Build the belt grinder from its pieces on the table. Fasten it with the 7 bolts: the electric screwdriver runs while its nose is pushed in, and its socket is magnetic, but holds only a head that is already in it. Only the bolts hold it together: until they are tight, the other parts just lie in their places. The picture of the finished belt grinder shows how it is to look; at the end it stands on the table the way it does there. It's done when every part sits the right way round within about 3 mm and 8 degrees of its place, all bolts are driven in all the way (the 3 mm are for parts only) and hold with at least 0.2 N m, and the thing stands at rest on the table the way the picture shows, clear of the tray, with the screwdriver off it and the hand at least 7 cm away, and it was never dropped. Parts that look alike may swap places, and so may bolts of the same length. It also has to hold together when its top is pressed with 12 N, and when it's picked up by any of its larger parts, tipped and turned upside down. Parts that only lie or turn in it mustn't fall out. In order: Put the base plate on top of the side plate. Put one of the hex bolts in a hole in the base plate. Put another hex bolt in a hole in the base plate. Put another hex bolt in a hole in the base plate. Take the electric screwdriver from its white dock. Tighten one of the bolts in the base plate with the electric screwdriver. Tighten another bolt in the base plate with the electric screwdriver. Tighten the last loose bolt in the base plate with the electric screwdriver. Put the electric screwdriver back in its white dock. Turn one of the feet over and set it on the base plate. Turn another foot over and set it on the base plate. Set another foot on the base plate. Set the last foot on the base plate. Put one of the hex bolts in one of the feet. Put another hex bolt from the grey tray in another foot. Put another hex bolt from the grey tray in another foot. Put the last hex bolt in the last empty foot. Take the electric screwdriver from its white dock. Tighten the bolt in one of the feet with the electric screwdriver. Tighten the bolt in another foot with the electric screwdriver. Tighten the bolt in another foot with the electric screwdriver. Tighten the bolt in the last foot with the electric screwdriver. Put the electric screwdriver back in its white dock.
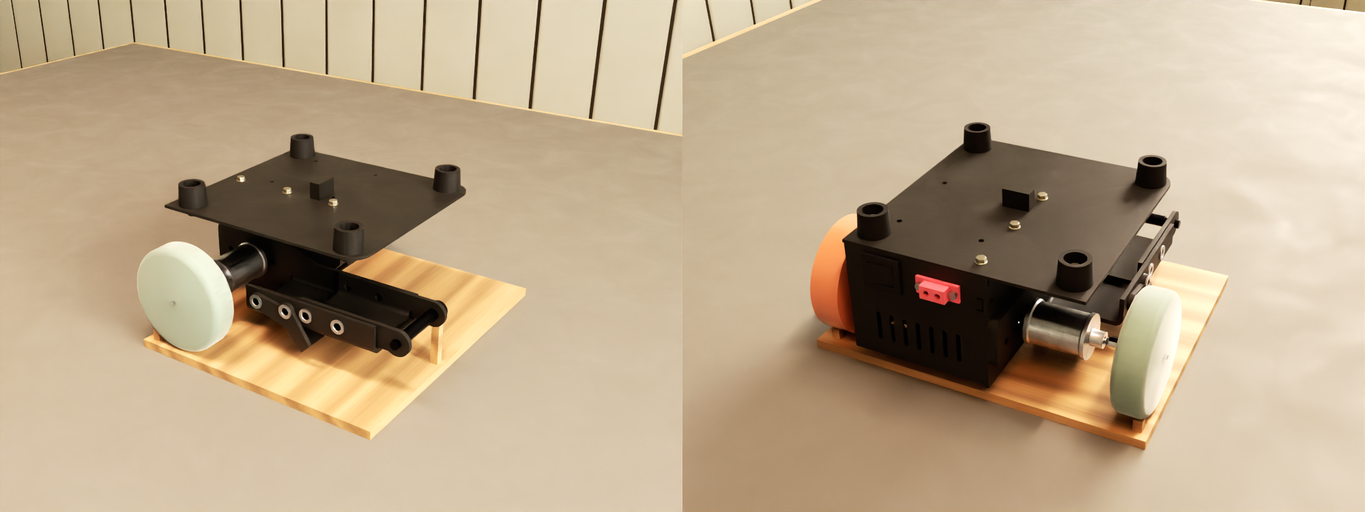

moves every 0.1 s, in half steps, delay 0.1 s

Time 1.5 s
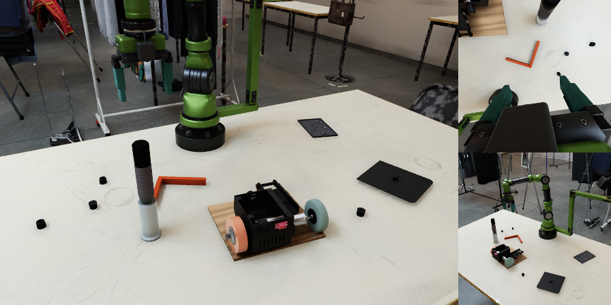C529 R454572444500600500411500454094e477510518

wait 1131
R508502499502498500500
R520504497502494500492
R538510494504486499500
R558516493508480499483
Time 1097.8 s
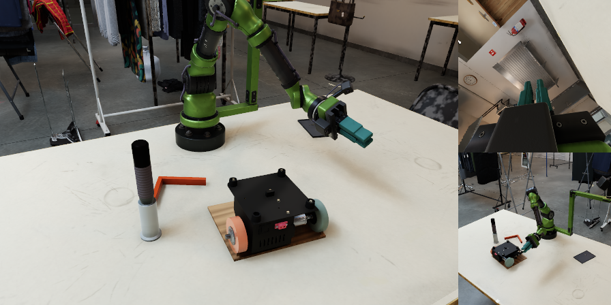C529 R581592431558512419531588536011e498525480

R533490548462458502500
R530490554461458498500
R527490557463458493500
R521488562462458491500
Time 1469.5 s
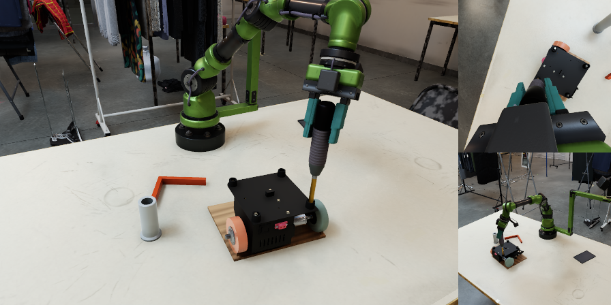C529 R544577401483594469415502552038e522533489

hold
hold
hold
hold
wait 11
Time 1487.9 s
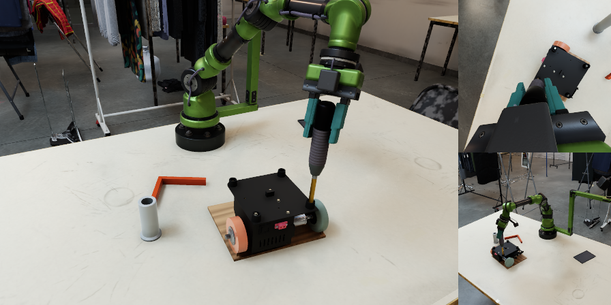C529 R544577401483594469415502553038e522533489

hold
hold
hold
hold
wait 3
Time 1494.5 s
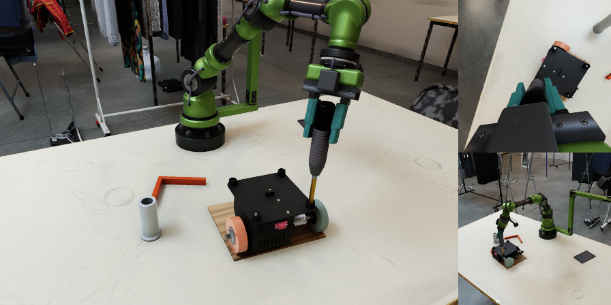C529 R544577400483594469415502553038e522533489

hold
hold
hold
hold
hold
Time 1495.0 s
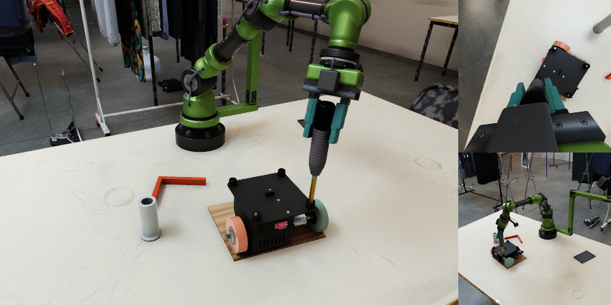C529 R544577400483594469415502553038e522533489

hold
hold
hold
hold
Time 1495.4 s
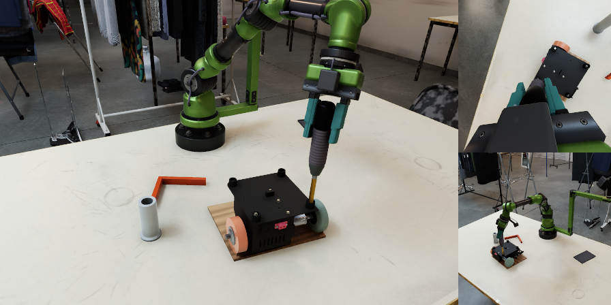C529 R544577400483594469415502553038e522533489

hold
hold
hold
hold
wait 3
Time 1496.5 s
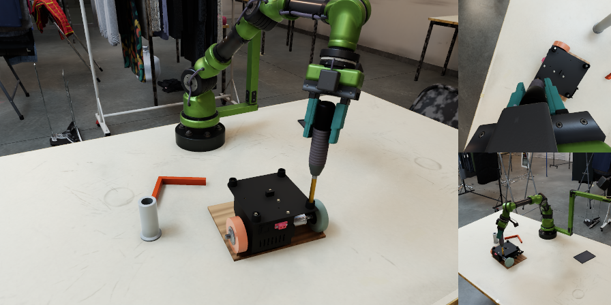C529 R544577400483594469415502553038e522533489

hold
hold
hold
hold
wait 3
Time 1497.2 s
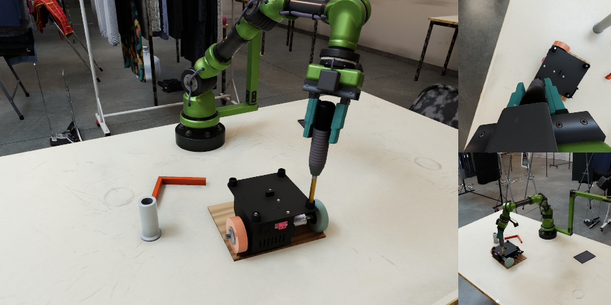C529 R544577400483594469415502553038e522533489

hold
hold
hold
hold
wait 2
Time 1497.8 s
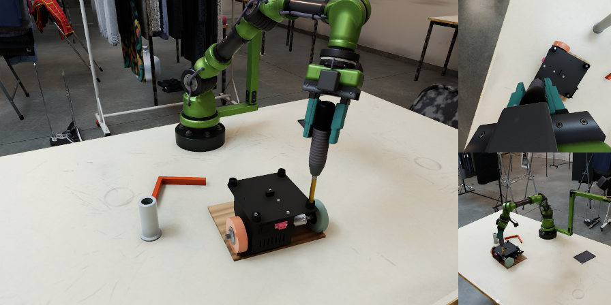C529 R544577400483594469415502553038e522533489

hold
hold
hold
hold
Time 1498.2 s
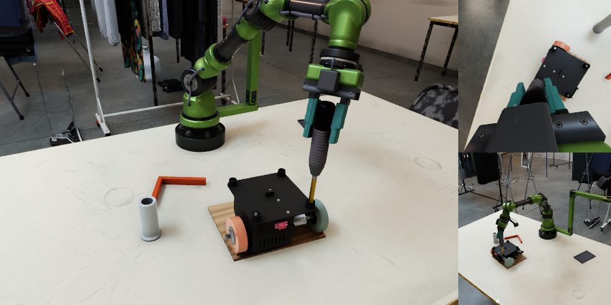C529 R544577400483594469415502553038e522533489

hold
hold
hold
hold
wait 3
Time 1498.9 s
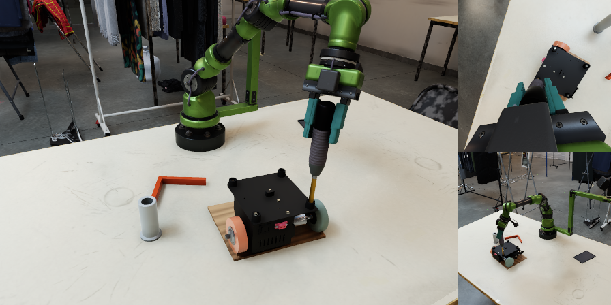C529 R544577400483594469415502553038e522533489

hold
hold
hold
hold
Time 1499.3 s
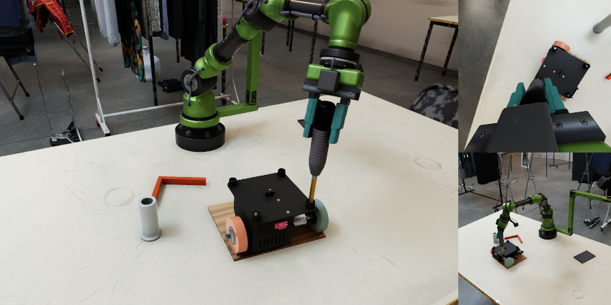C529 R544577400483594469415502553038e522533489

hold
hold
hold
hold
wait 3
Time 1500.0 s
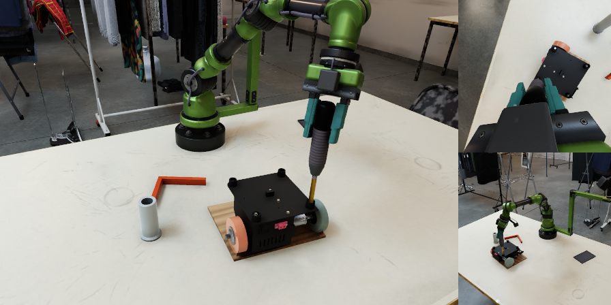C529 R544577400483594469415502553038e522533489

hold
hold
hold
hold
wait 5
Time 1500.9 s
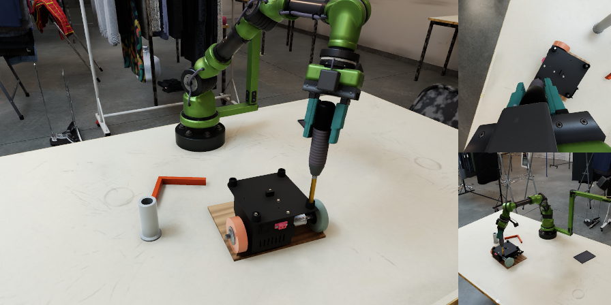C529 R544577400483594469415502553038e522533489

hold
hold
hold
hold
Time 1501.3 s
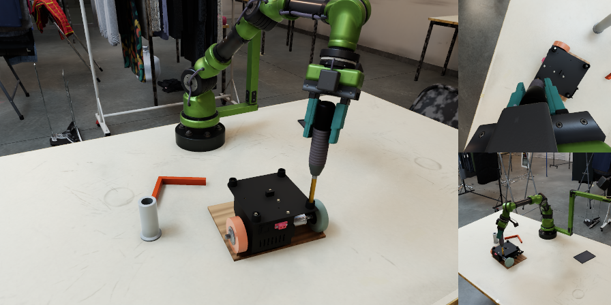C529 R544577400483594469415502553038e522533489

hold
hold
hold
hold
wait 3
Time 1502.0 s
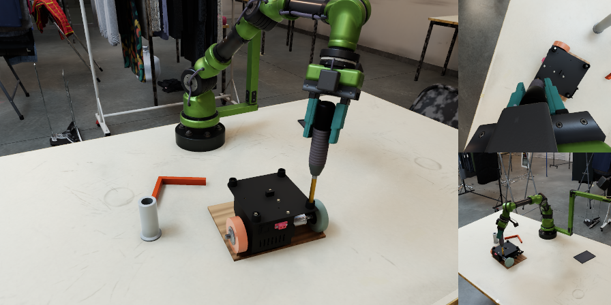C529 R544577400483594469415502553038e522533489

hold
hold
hold
hold
hold
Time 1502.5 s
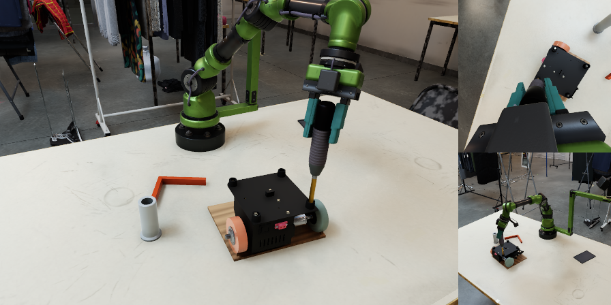C529 R544577400483594469415502553038e522533489

hold
hold
hold
hold
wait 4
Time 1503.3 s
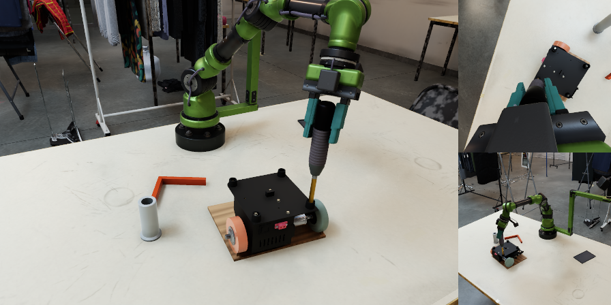C529 R544577400483594469415502553038e522533489

hold
hold
hold
hold
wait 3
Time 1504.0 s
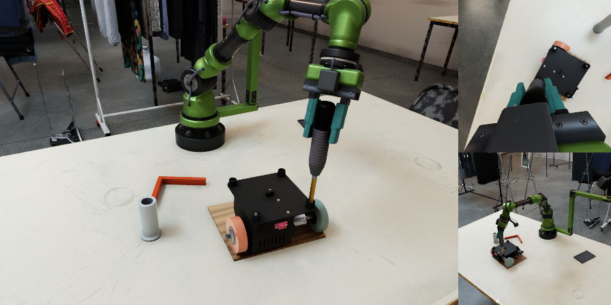C529 R544577400483594469415502553038e522533489

hold
hold
hold
hold
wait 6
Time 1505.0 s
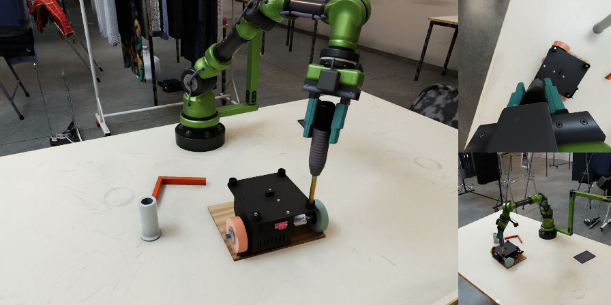C529 R544577400483594469415502553038e522533489

hold
hold
hold
hold
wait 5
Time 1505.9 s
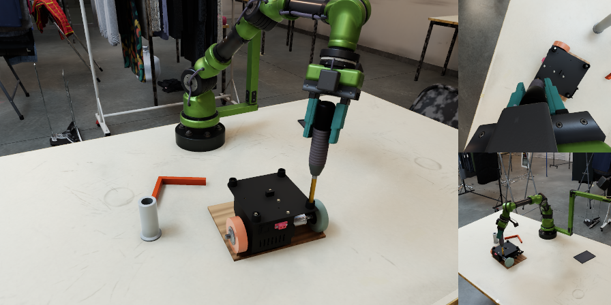C529 R544577400483594469415502553038e522533489

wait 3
R500508500
R500504500
R500496500
R500486498
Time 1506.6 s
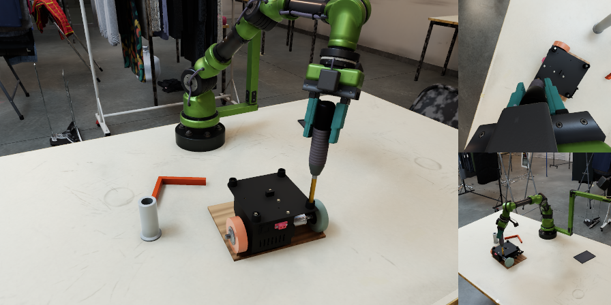C529 R544577400483594469415502552038e522533489

R492474497
R479456495
R464456487498500500500
R455462482
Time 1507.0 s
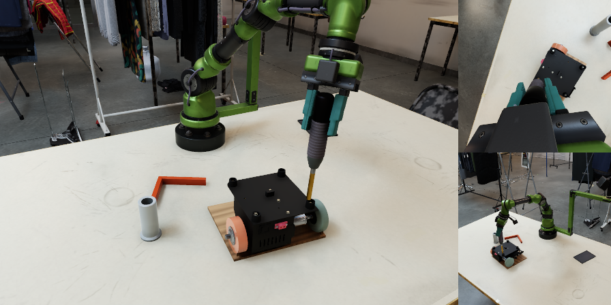C529 R541572400483594470415501553038e520532487

R442472478
R434484475
R429494474
R432498476
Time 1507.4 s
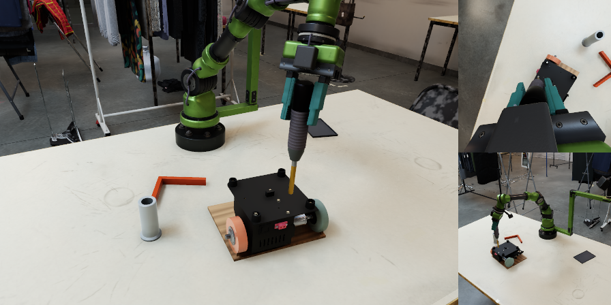C529 R531566396483594469415502552038e515530485

R442500480
R453500485
R468498491
R479498495
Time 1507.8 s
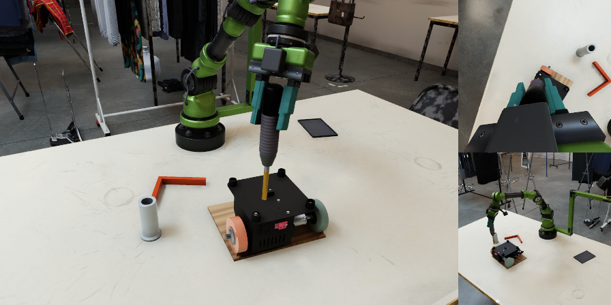C529 R518566391483594469415502552038e511529483

R492498497
hold
hold
hold
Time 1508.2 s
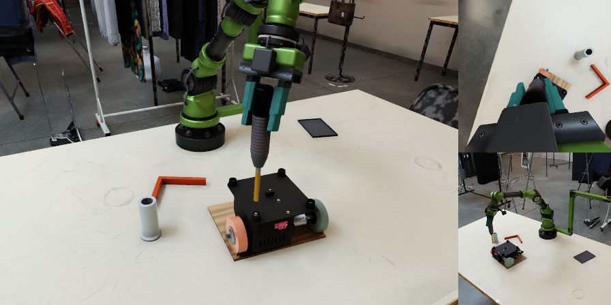C529 R514566390483594469415502552038e510529482

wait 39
R500504500
R500512500
R502522500
R502530498502500500500
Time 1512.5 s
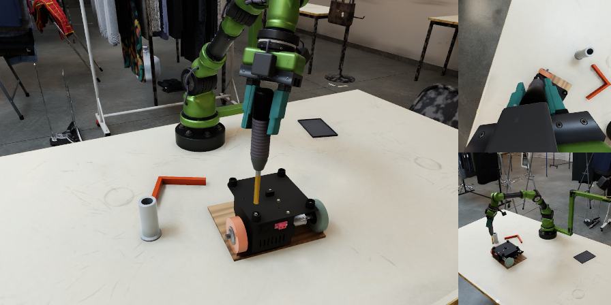C529 R514568390483594469415502552038e510529483

R502528498
R500516500
R502506502
hold
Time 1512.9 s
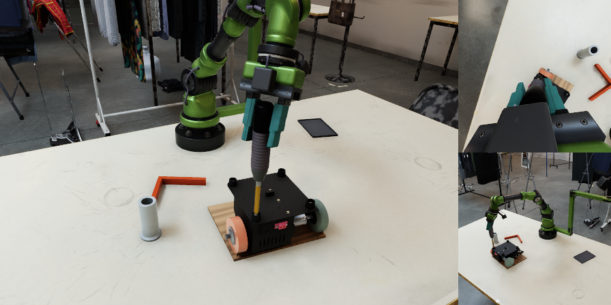C529 R514574389483594470415502552038e511529483

hold
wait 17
R498498498
hold
hold
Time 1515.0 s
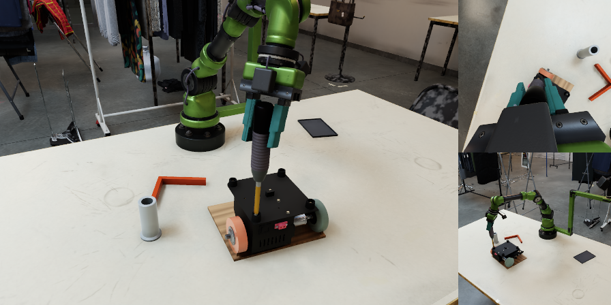C529 R514574389483594470415501552038e511529483

hold
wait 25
R500500500
R500504500
hold
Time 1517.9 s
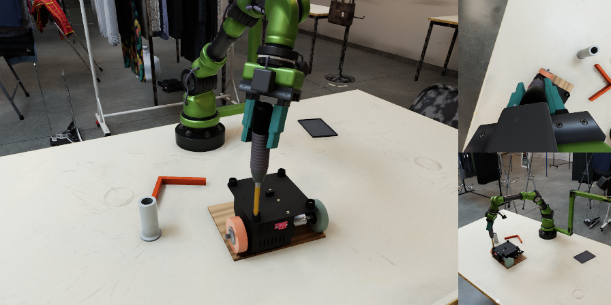C529 R514574389483594470415501552038e511529483

R500500500
hold
R502498502
R504498501
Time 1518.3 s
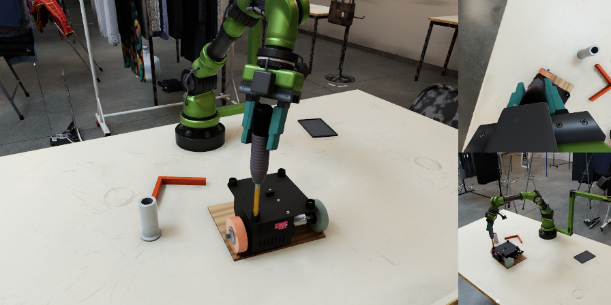C529 R514575389483594470415501552038e511529483

R504498501
hold
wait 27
R498498502
R497498505
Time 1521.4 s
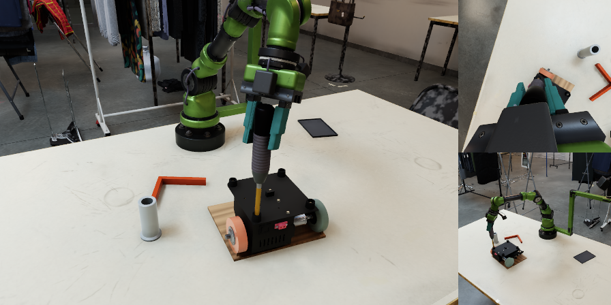C529 R514575389483594470415501552038e511529483

hold
hold
hold
hold
hold
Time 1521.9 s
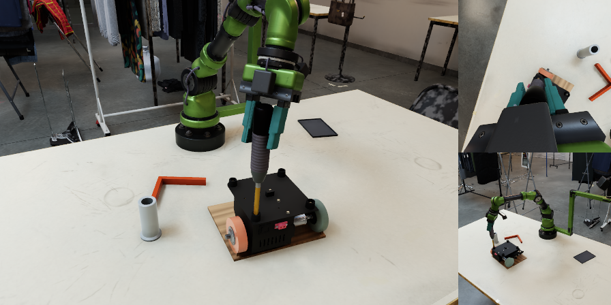C529 R514575390483594470415501552038e511529484

hold
hold
hold
hold
hold
hold
hold
hold
hold
hold
hold
hold
hold
hold
R498500500
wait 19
R500504500
R500508500
hold
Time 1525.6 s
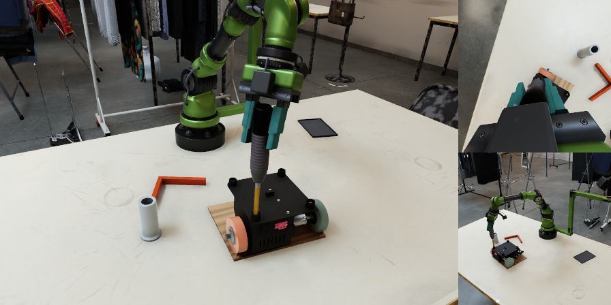C529 R514575390483594470415502552038e511529484

R500506498
R500508498
hold
hold
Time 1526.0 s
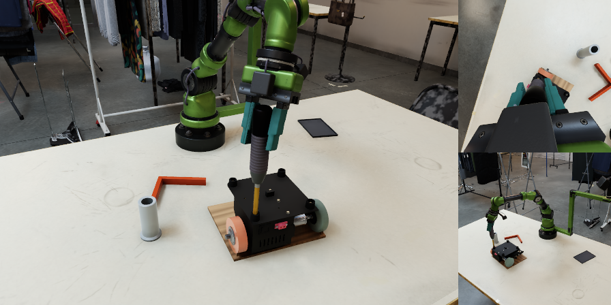C529 R514575390483594470415501552038e511529483

R502508500
hold
hold
R502508498
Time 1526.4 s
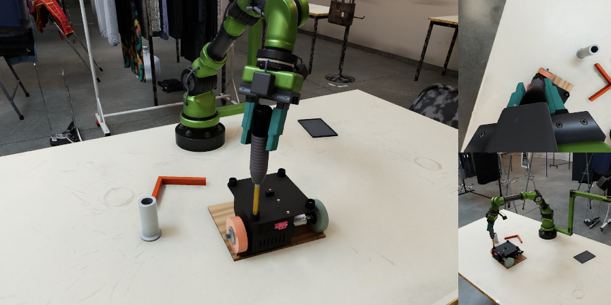C529 R514576390483594470415501552038e511529484

hold
R500510498
hold
hold
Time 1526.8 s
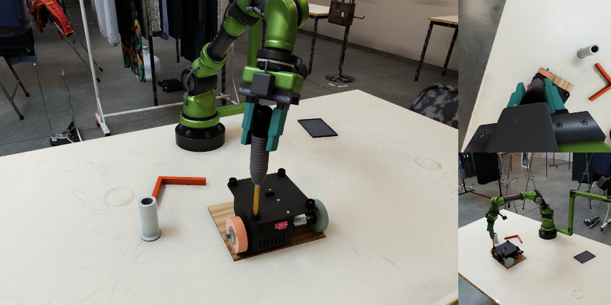C529 R514576390483594470415501552038e511529484

hold
hold
hold
R500510500
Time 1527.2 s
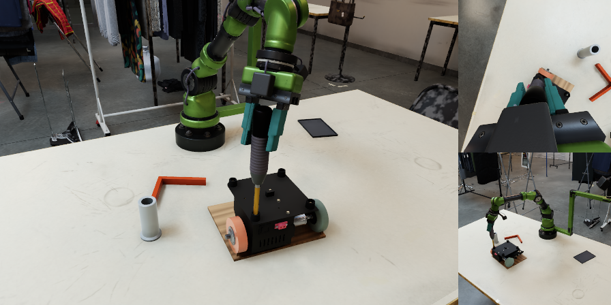C529 R514576390483594470415502552038e511529484

hold
hold
R502510498
R502508500
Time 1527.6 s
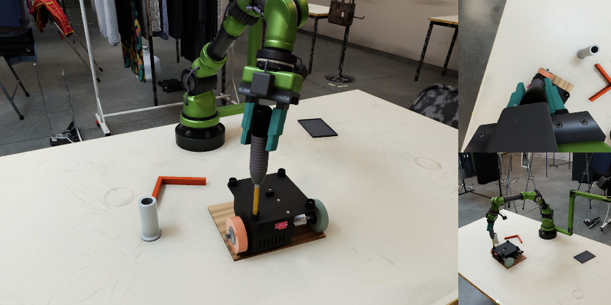C529 R514576390483594470415501552038e511529484

hold
R500508498
hold
hold
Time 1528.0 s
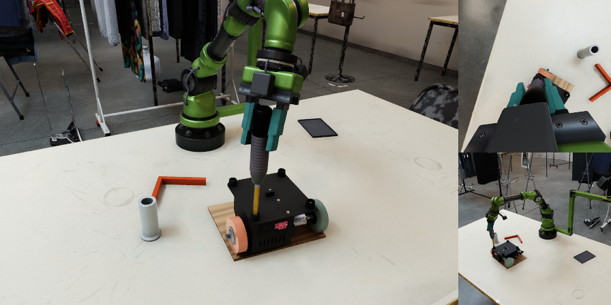C529 R514576390483594470415501552038e511529484

hold
hold
hold
hold
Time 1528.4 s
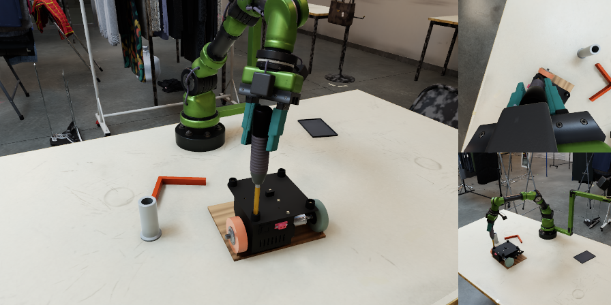C529 R514576390483594470415502552038e511529484

hold
hold
hold
hold
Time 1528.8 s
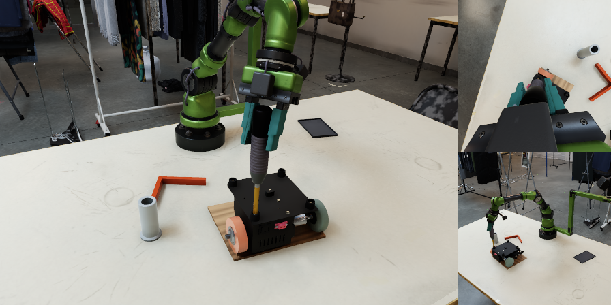C529 R514576390483594470415501552038e511529484

hold
hold
hold
hold
